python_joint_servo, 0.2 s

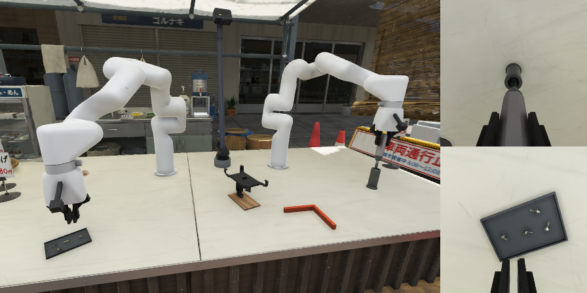R joints 3 29 -35 109 23 49 -53, 543 -585 84, 1 1 -100, 17 -99 -1, 8. L joints 48 -10 -89 114 -12 66 -52, 391 669 240, 0 0 -100, -26 -97 0, 30. Camera 1206 -245 491, -94 18 -29, 18 98 2
right.servo_j([0.052, 0.508, -0.603, 1.900, 0.399, 0.849, -0.927])
right.gripper.move(0.008)
left.servo_j([0.835, -0.182, -1.561, 1.997, -0.204, 1.153, -0.902])
left.gripper.move(0.030)

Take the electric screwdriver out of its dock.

right.servo_j([-0.015, 0.513, -0.524, 1.911, 0.379, 0.811, -1.219])
right.gripper.move(0.009)
left.servo_j([0.745, -0.178, -1.453, 1.898, -0.189, 1.270, -0.911])
left.gripper.move(0.000)
